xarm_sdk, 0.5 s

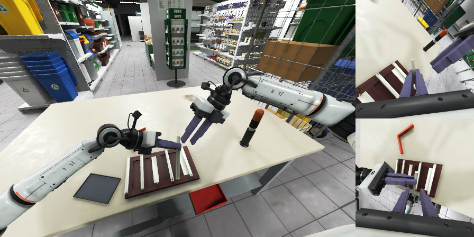R 441 -150 187, -1 50 -87, 1 -87 -50, 34. L 465 -110 133, 6 -82 -56, -56 -50 66, 8. Base. Head -16 38. Camera 153 -24 535, 76 -22 -61, -28 -96 0
right.set_servo_cartesian([440.7, -149.9, 187.4, -149.9, 0.2, 0.6])
right.set_gripper_position(228)
left.set_servo_cartesian([464.6, -110.1, 133.4, 130.2, -29.5, -18.1])
left.set_gripper_position(56)
base.move(0.0, 0.0, 0.0)
head.move(-16.0, 37.9)

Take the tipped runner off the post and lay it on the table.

right.set_servo_cartesian([440.4, -137.9, 167.7, -150.1, 0.0, -0.2])
left.set_servo_cartesian([475.8, -106.5, 127.0, 122.0, -10.9, -5.9])
left.set_gripper_position(0)
base.move(0.1, -0.1, 0.0)
